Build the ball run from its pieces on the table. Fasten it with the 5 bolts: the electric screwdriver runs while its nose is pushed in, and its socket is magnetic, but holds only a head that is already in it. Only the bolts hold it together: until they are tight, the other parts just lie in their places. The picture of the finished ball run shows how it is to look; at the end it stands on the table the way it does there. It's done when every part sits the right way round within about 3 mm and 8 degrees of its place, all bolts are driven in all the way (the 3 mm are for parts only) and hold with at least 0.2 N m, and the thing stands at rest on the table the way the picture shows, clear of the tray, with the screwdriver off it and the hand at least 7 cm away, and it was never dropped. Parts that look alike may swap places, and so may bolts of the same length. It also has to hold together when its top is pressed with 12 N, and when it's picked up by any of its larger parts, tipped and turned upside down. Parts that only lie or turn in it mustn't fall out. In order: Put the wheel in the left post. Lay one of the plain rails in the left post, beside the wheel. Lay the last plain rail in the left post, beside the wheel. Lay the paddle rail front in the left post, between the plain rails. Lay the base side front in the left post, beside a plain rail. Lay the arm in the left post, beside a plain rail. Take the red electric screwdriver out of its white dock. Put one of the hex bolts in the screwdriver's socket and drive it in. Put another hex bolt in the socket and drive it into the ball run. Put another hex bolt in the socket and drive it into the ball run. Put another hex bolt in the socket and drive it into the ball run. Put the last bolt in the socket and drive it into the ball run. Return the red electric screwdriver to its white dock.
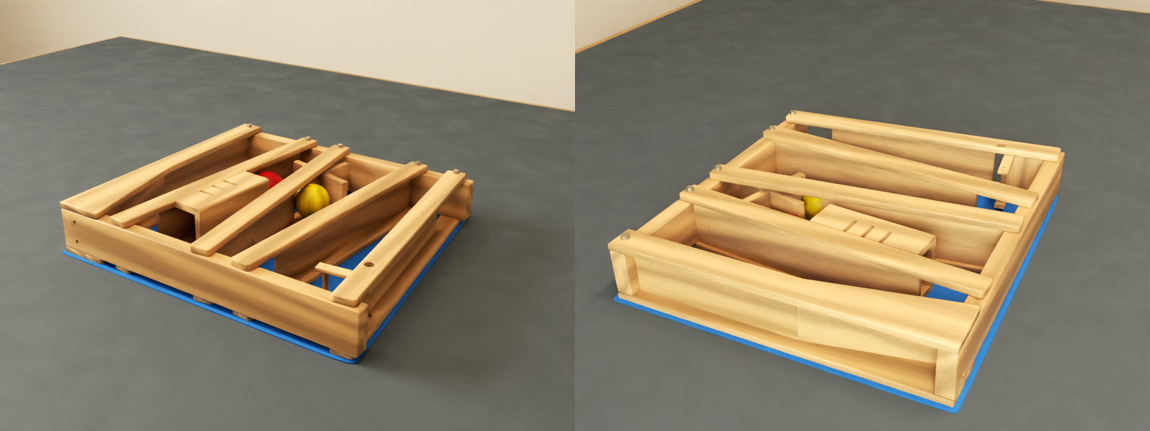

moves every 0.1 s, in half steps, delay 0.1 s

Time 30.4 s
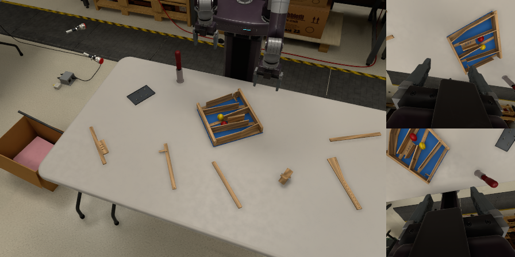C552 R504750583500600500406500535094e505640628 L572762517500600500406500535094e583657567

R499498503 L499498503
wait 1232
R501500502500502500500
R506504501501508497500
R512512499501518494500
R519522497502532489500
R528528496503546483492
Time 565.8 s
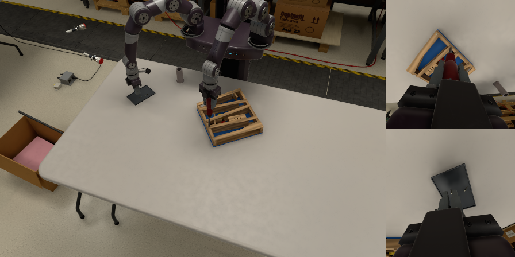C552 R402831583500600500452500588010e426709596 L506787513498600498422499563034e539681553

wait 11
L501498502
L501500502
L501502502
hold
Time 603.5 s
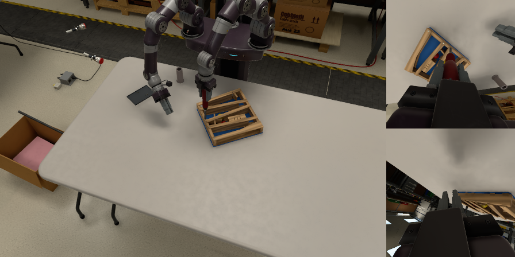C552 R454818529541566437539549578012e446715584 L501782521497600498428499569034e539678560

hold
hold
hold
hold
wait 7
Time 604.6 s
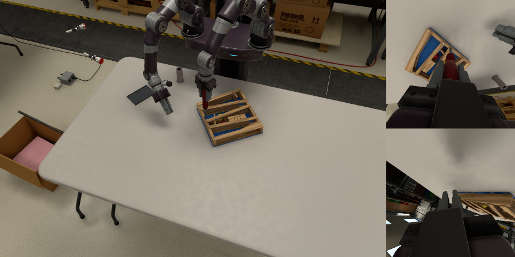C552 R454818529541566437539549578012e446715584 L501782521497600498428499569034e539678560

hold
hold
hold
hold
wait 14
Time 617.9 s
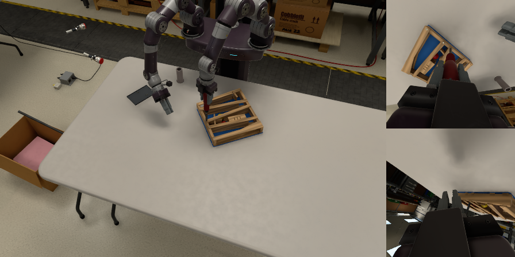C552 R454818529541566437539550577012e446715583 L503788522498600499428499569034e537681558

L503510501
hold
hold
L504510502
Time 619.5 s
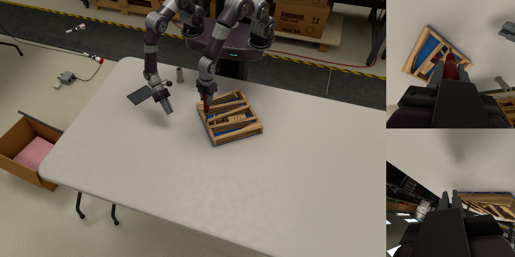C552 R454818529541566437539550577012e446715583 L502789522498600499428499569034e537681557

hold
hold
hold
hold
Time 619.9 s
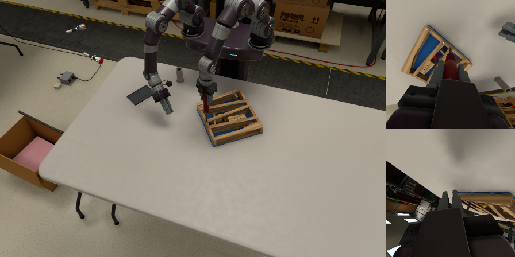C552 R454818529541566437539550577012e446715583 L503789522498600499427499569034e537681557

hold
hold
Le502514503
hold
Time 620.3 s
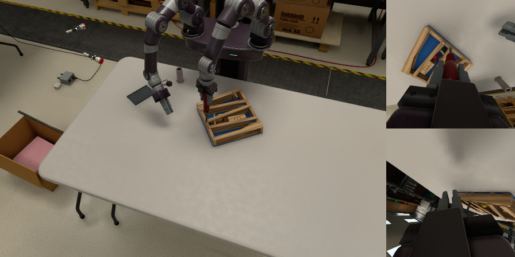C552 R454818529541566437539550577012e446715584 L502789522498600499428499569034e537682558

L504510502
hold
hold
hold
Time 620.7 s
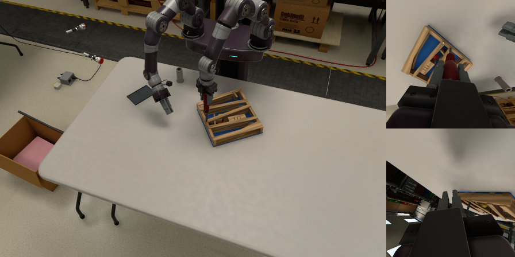C552 R454818529541566437539550577012e446715584 L502789522498600499428499569034e538682558

hold
hold
hold
hold
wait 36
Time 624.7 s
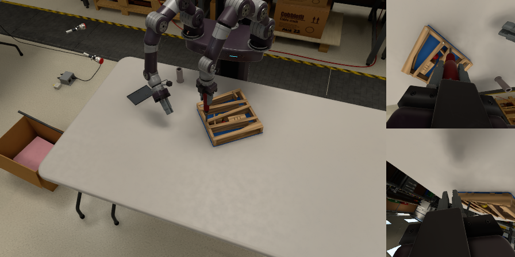C552 R454818529541566437539550577012e446715584 L502789522498600499428499569034e538682558

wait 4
R509502503503496501500 L504508502
R518504509506490501500 L503506501
R528510520512482504500 L503502501
R536516529519472507500 L503498501
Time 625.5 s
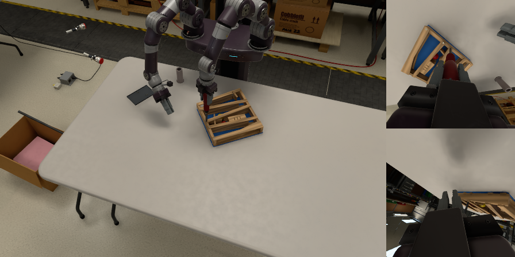C552 R456819530543568440536548580012e446715583 L502789522498600499428499569034e538682558

R538522539525462512500 L503494501
R533526545529456519503 L503492501
R517530544532454527500 L503484501
R494530538533456535495 L503474501
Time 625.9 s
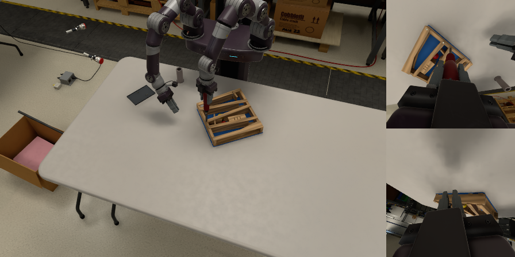C552 R463825539548582469505532595015e450712576 L503788522498600499428499569034e538681559

R469526526527460544500 L501468502
R451520509519464550500 L502466503
R443514494513470549500 L502470503
R445508486508478545500 L501476502
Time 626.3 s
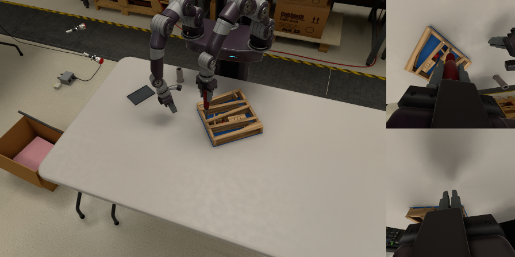C552 R457830543527596495473513596009e454710570 L503782522498600499428499569034e540679561

R457502486503486534500 L501484502
R471498486501490523500
R486498493500494514500
R494498499
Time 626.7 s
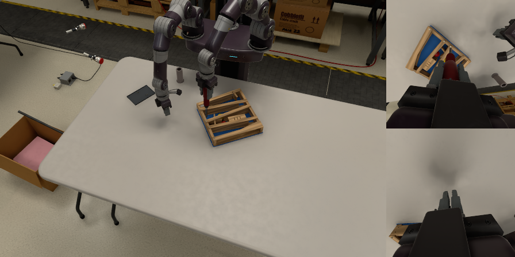C552 R447831540503600500460501592009e458710566 L503779522498600499428499569034e541677562

R498498501
hold
hold
hold
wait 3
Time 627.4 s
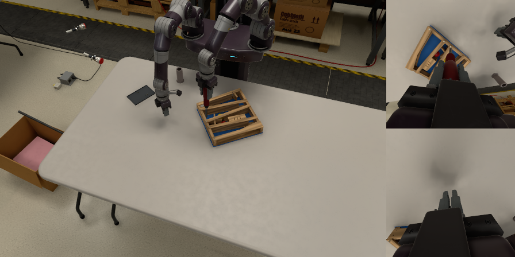C552 R446831540500600500459500591009e458710566 L503779522498600499428499569034e541677562

B499499500
B496493500
B489484500
B482473500
R496498508 B475463500
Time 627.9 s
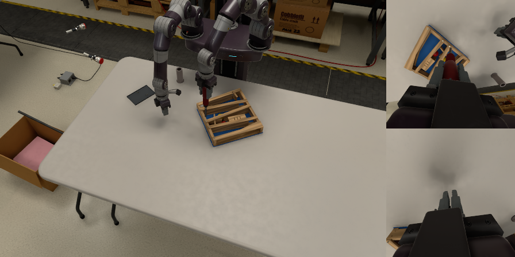C552 R445831542500600501459499591009e456710569 L501780524497600499428498569034e538677565

B470456500
B467452500
B466449500
B466449500
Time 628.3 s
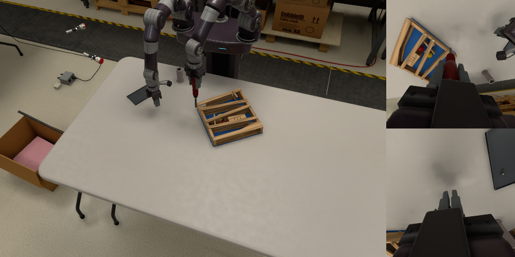C552 R431831560500600500459500591009e442710586 L487779543498600499428499569034e525677583

B468453500
B471458500
B476465499
B483475499
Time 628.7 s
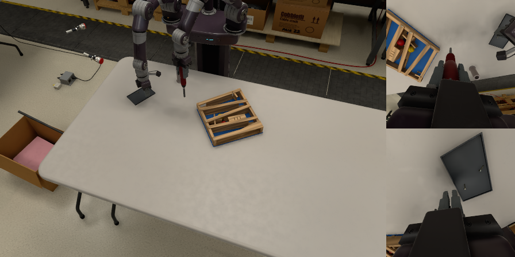C552 R414831582501600500459500591009e425710610 L470779565498600499428499569034e507677606

B490486500
hold
hold
hold
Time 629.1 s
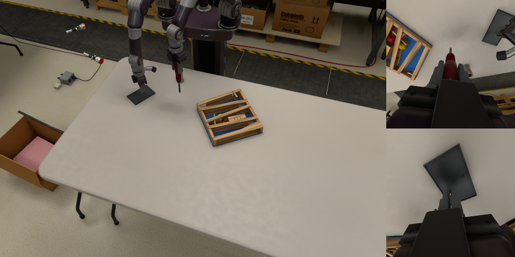C552 R410831587501600500459500591009e422710613 L466779570498600499428499569034e505677609

hold
hold
hold
hold
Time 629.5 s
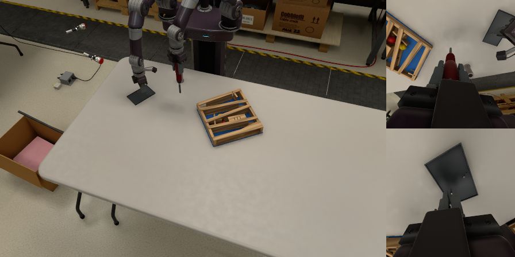C552 R410831587501600500459500591009e422710613 L466779570498600499428499570034e505677609

hold
hold
hold
hold
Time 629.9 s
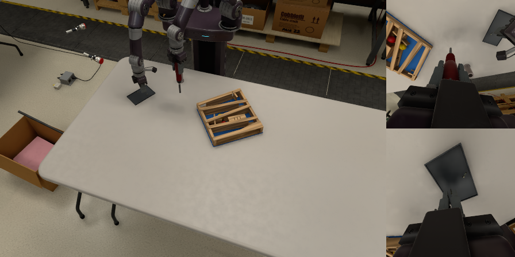C552 R410831587500600500459500591009e422710613 L467779570498600499428499569034e505677609

hold
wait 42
R501504502
R501512502
R502522499
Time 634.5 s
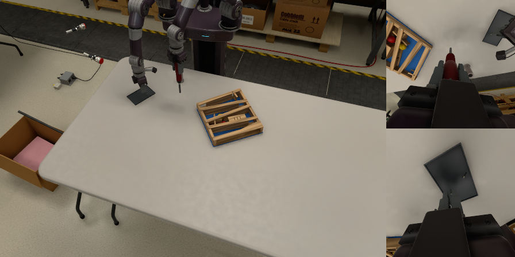C552 R410832587501600500459500591009e422710613 L467779570498600499428499569034e505677609

R502532499498502501500
R500534500
R501528502
R501516502
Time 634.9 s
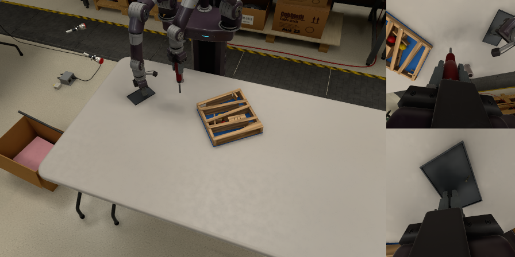C552 R410840587500600500460500592009e421718611 L467779570498600499428499569034e505677609

R501508502
hold
R503500501
R503500501
hold
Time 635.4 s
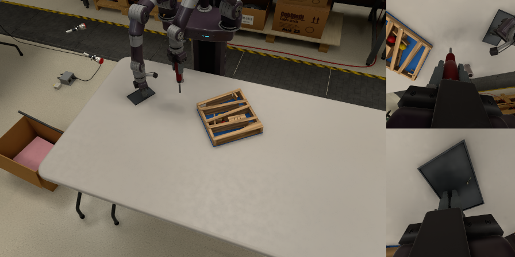C552 R410841587500600500460500592009e421719611 L467779570498600499428499569034e505677609

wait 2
R503502501500502500500
hold
R501502502500500500500
hold
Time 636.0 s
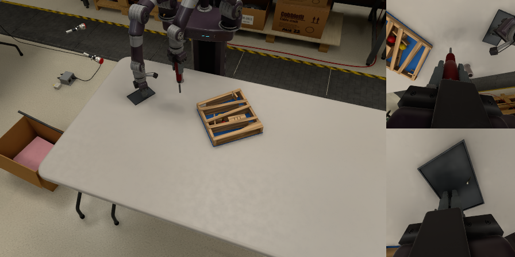C552 R410841587500600500460500592009e421719611 L467779570498600499428499569034e505677609

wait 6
R501502502500500500497
hold
hold
R502502503500500500497
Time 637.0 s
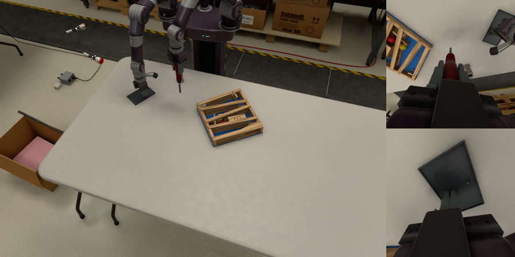C552 R410841587500600500460500592003e421719611 L467779570498600499428499569034e505677609

hold
hold
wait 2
R502502503500500500508
hold
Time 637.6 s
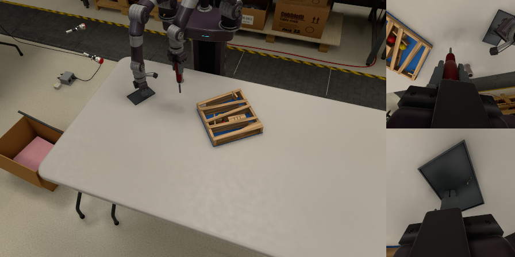C552 R410841587500600500460500592002e421719611 L467779570498600499428499569034e505677609

hold
hold
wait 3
R502500503500500500490 L502500506501500502500
R502496503 L500504514506498506500
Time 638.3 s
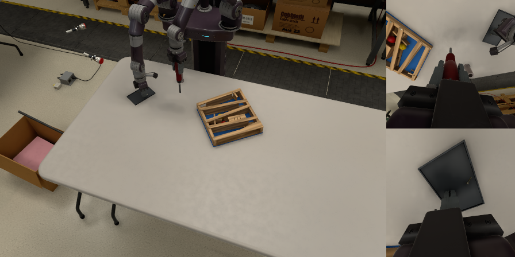C552 R410841587500600500460500592002e421719611 L467779570497600499428499569034e505677609

R504490502 L496510527512494514500
R503476501500502500500 L494516538518492524500
R508466502501506494500 L490520543522488533500
R517462503501512487500 L483524543523480542500
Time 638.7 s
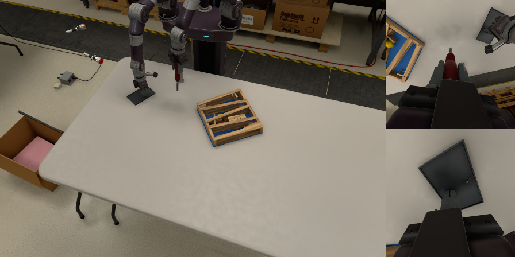C552 R410838587501600500461500592002e421715612 L465783576484598509426482565034e507678608

R528462498498520479500 L480524528521474549500
R540466488493528468500 L485518503514468550500
R548472471488532460500 L492514477507460550500
R550480452481534453500 L503510455498456544500
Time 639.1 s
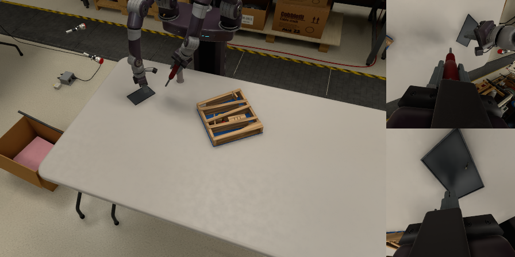C552 R417831585518598496478508597002e419711615 L460789579448584514428448545034e513683603

R545486434471534452500 L514510442492458534500
R532490418460534455500 L521508441491462526500
R517490414457532461500 L520506451491470518500
R506490422459526472500 L515502468493478512500
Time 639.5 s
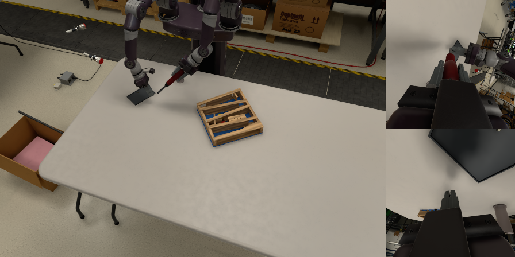C552 R426828570545584468509532594002e415720617 L463791567428569491432432527034e519690601

R499494441465522480500 L511498483496486508500
R496496462474516486500 L507498493
R498496479484510491500
R499498491 L502496499
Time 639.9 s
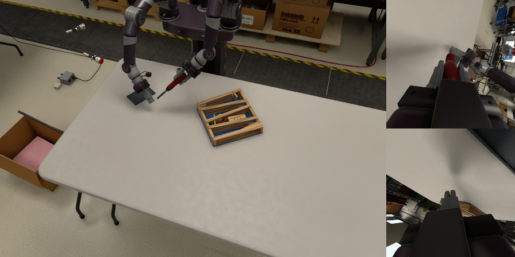C552 R426827558549569446526548584002e414726618 L465792564426566483432430523034e520691601

R501500497
R500498500
R500498500
hold
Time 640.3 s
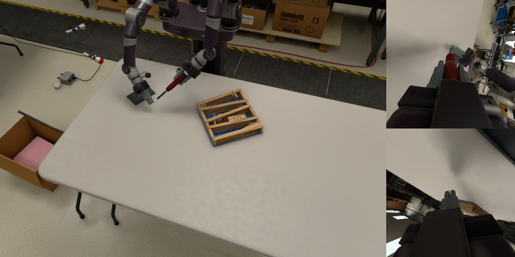C552 R425827557549566443528550582002e414728618 L465792563426566483432430523034e520691600

hold
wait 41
R508492502
R526480502
R531474503
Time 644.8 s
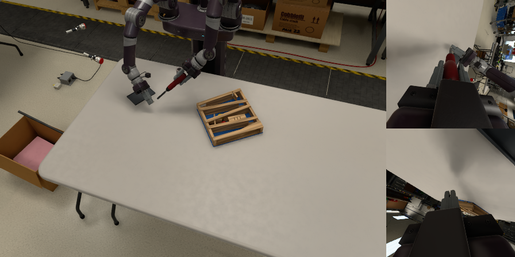C552 R426827557549566443528550582002e414727618 L464792563426566483432430523034e520691600

R524480503
R512488504
hold
R501496502
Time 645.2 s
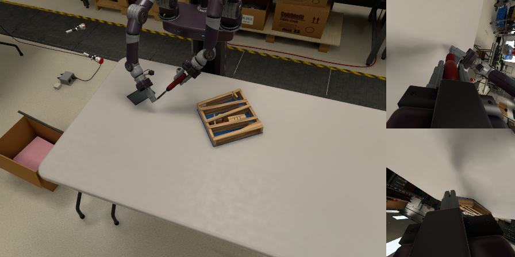C552 R430823557549566443528550582002e417723618 L465792563426566483432430523034e520691600

hold
hold
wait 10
R504496502
R507494503
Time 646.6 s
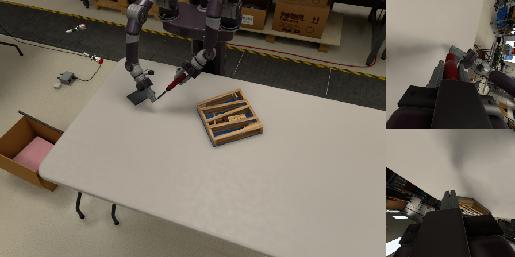C552 R430823557549566443528550582002e417723618 L465792563426566483432430523034e520691600

R509494503
R509494503
R509490503
R509490503
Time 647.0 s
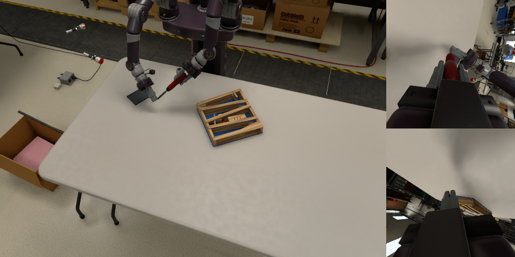C552 R432822557548567443528550582002e418721618 L465792563427566483432430523034e520691601

hold
L498502501
R501498502 L498500501
R499500503 L498500501500500500500
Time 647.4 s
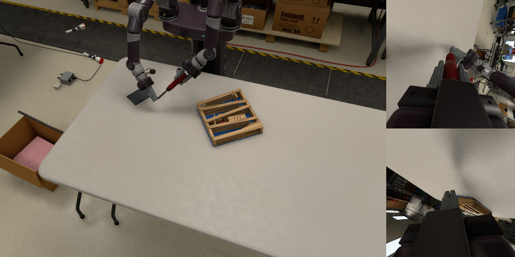C552 R432822557548567443528549582001e419721618 L465792563426566483432430523034e520691600

R499498503
hold
L499498503
hold
hold
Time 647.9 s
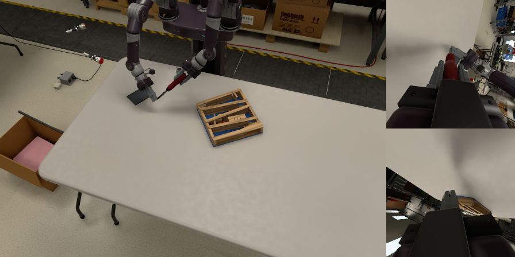C552 R432822557549567443528549582001e418722618 L465792563427566483432430523034e520691601

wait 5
R501498502500500500514
R501498502500500500511
hold
hold
